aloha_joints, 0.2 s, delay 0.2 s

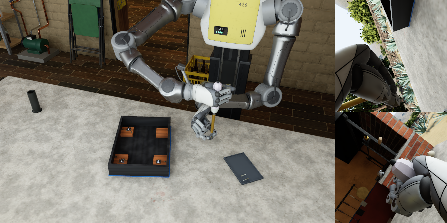R joints 58 43 -78 96 17 30 139, 561 80 336, -60 80 5, 80 59 3, 0, tips 23 66 114, 22 45 69, 6 43 69, -11 40 64. L joints 19 3 -54 90 -56 -73 1, 605 25 117, 62 71 -33, -76 65 -3, 0, tips 19 -45 122, 20 -57 123, 7 -48 71, -11 -45 63. Torso joints 754. Base. Camera 1455 127 863, -77 -25 -59, -32 95 0
[0.327, 0.047, -0.948, 1.567, -0.983, -1.279, 0.015, 0.00, 0.019, -0.045, 0.122, 0.020, -0.057, 0.123, 0.007, -0.048, 0.071, -0.011, -0.045, 0.063, 1.020, 0.745, -1.366, 1.679, 0.296, 0.518, 2.429, 0.00, 0.023, 0.066, 0.114, 0.022, 0.045, 0.069, 0.006, 0.043, 0.069, -0.011, 0.040, 0.064, 0.754, 0.000, 0.000, 0.000]

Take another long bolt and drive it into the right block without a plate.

[0.327, 0.047, -0.948, 1.568, -0.983, -1.279, 0.015, 0.00, 0.021, -0.049, 0.120, 0.021, -0.053, 0.121, 0.007, -0.048, 0.071, -0.011, -0.045, 0.063, 1.023, 0.747, -1.367, 1.681, 0.294, 0.515, 2.429, 0.00, 0.024, 0.069, 0.112, 0.023, 0.051, 0.062, 0.006, 0.047, 0.065, -0.011, 0.047, 0.058, 0.754, 0.000, 0.000, 0.000]
